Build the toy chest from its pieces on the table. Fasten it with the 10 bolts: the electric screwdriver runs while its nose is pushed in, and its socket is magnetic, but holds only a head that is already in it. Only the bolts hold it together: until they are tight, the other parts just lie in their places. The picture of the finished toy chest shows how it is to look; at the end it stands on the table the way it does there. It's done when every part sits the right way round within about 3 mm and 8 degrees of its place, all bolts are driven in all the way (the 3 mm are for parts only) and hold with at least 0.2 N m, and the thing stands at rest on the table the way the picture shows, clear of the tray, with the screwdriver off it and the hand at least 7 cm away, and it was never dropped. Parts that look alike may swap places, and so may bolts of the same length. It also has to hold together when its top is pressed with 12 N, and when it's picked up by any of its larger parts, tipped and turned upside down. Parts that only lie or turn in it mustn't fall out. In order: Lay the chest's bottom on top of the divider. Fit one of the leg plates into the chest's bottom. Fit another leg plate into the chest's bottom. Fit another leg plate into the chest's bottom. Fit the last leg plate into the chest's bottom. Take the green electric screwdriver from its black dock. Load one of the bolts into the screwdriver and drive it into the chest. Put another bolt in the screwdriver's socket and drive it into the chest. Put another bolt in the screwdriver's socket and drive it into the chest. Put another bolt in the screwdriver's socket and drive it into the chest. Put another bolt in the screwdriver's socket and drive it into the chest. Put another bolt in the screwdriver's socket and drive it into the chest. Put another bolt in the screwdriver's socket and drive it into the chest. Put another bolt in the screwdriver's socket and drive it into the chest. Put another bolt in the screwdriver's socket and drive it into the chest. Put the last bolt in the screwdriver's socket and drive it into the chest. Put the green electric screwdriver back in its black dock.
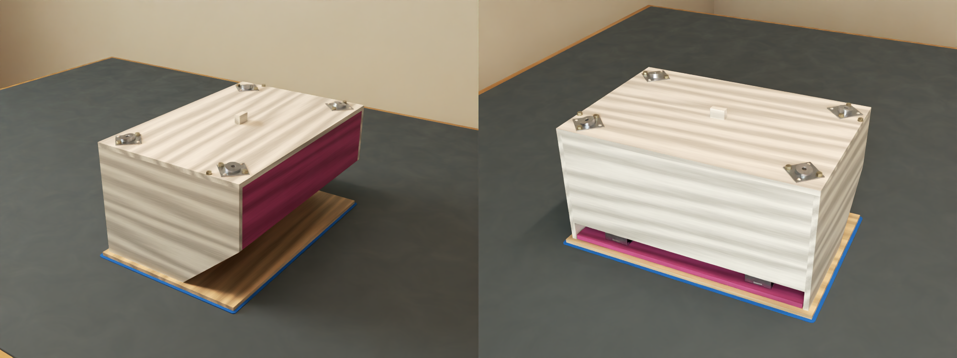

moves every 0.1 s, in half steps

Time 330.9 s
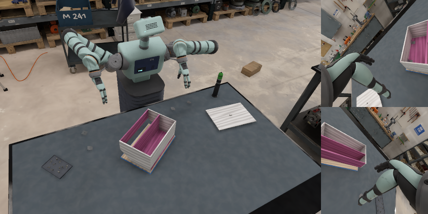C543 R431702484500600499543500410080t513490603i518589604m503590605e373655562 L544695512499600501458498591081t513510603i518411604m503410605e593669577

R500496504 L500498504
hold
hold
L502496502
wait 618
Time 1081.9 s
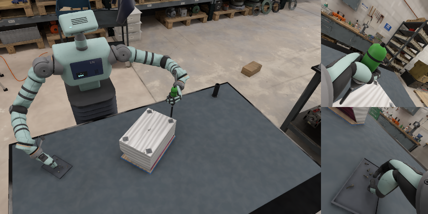C543 R365780420513598516580500440001t515530590i515550591m505537562e300739487 L520696470418520446444494582000t512466603i517461604m504463601e520704583

R498498502498502500500
hold
hold
hold
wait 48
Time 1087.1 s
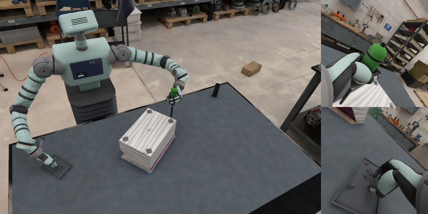C543 R364780420512598516580500440001t515530590i515550591m505537562e300740487 L520696470418520446444494582000t512466603i517461604m504463601e520704583

R498496502500498500500
R500492500500494500500
R504488500502484502500
R508486498502472502500
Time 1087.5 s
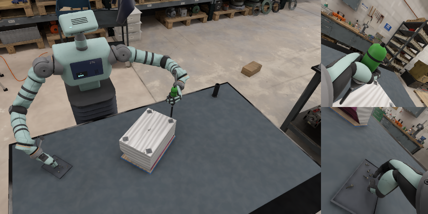C543 R365778420510598518585501447001t515530590i515550591m505537562e300738485 L520695470418520446444494582000t512466603i517461604m504463601e520704583

R510486496500458502500
R514488494500446502500
R516492494502438504500
R516496496502432504500
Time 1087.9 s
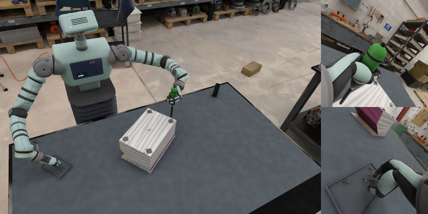C543 R368777419499598521599503487001t515530590i515550591m505537562e307734474 L520696470418520446444494582000t512466603i517461604m504463601e520704583

R518496496500430504500
R520496494498430504500
R518498494498432504500
R518502496498434504500
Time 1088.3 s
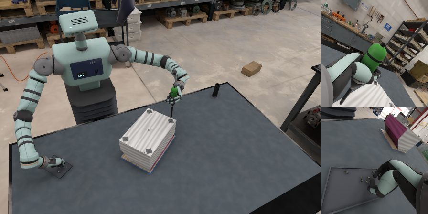C543 R372777418488598517594505534001t515530590i515550591m505537562e321728463 L520696470418520446444494582000t512466603i517461604m504463601e520704583

R516504496498442506500
R514506496498454504500
R510504498498468502500
R506502500498480502500
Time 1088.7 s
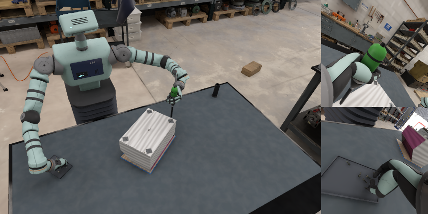C543 R375779416481598510575508566001t515530590i515550591m505537562e334724457 L521696470418520446444494582000t512466603i517461604m504463601e520704583

R502500502498488502500
hold
R498496502500500500500
hold
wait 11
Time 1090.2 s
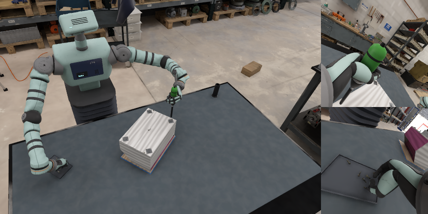C543 R375779416480597509572509569001t515530590i515550591m505537562e337723457 L521696470418520446444494582000t512466603i517461604m504463601e520704583

hold
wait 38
R496492504500504500500
R496488504500512500500
R492488504500522498500
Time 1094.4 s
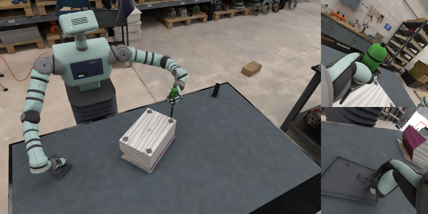C543 R375778417480597511576509564001t515530590i515550591m505537562e335723457 L521696470418520446444494583000t512466603i517461604m504463601e520704583

R488488504502534496500
R484490506502548496500
R482492506502560496500e439528531
R478494508502566496500
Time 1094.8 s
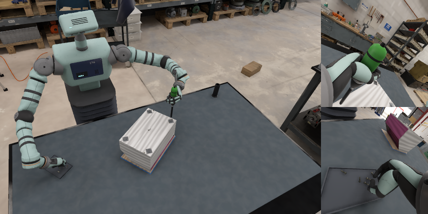C543 R373777418488598518595506530001t515530590i515550591m505537562e323728462 L520696470418520446444494583000t512466603i517461604m504463601e520705583

R476496509502568494500
R476500509500570494500
R476502511500570494500
R476504513500568494500
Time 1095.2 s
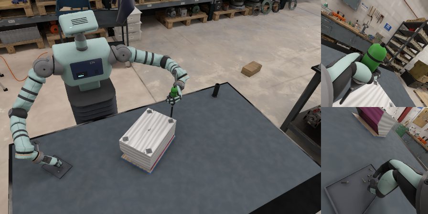C543 R368777419502598520597503477001t515530590i515550591m505537562e307733473 L520695470418520446444494583000t512466603i517461604m504463601e520705583

R478506512498562496500e459526559
R480506508498552496500
R484506506498540496500
R490506506500528498500
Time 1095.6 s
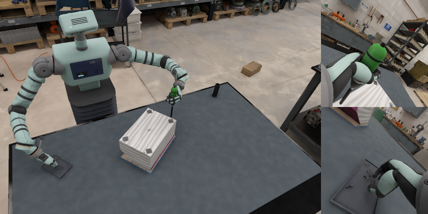C543 R365779420511598517582500443001t515530590i515550591m505537562e299738485 L520695470418520446444494583000t512466603i517461604m504463601e520704583

R494504504500516500500
hold
R498498502500502498500
hold
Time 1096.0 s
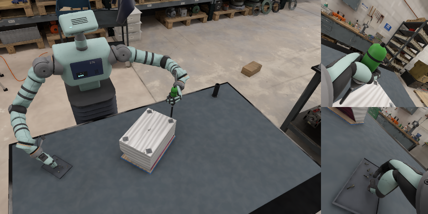C543 R364779420513598516579500439001t515530590i515550591m505537562e299739487 L520696470418520446444494583000t512466603i517461604m504463601e520704583

hold
hold
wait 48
R500494502500496500500
R500490500500492502500
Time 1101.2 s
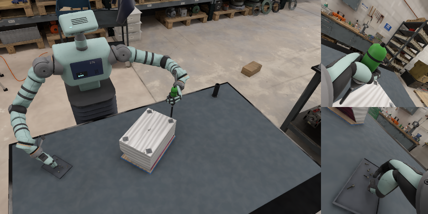C543 R365779420512598516580500440001t515530590i515550591m505537562e299738487 L520695470418520446444494582000t512466603i517461604m504463601e520704583

R502488498500484502500
R506488496500472500500
R510488496500456502500
R514488494502444504500
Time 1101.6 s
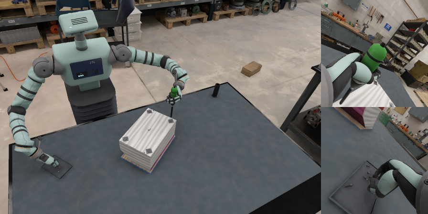C543 R366777420507598519591501459001t515530590i515550591m505537562e301736480 L520695470418520446444494582000t512466603i517461604m504463601e520704583

R518492494502436504500
R520496494500430504500
R518496494500430504500
R518496494500430504500
